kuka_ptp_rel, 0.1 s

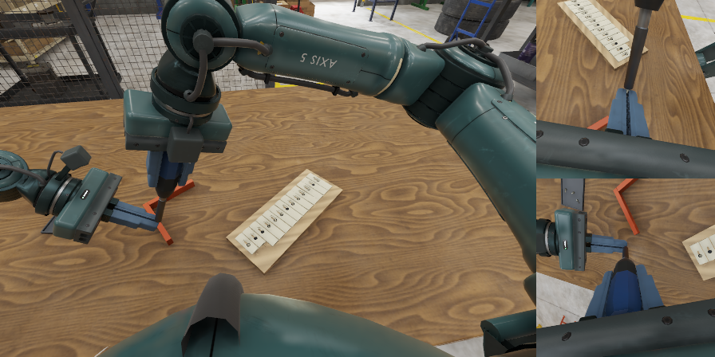R joints 92 14 -74 107 -88 81 -101, 368 90 231, 6 41 -91, 26 -88 -38, 28. L joints 69 69 -82 112 -50 58 -76, 379 156 113, -11 -80 -60, -98 17 -4, 2. Torso joints 306. Base. Camera 109 -13 475, 68 -12 -72, -17 -99 0

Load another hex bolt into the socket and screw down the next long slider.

R: GRIP(0.1)
L: PTP_REL {A1 0.04, A2 0.06, A3 0.06, A4 0.10, A5 0.02, A6 0.03, A7 0.09}
L: GRIP(0.0)
